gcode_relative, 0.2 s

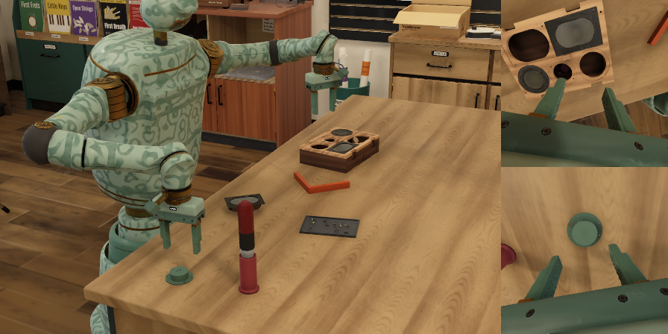R 428 -412 79, 0 1 -100, -99 -10 0, 68. L 442 397 178, 1 0 -100, -58 -82 0, 53. Base. Camera 1280 -1589 855, -45 81 -38, 88 48 -3

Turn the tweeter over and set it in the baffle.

M100 (base) 0.0 -11.6 0.0
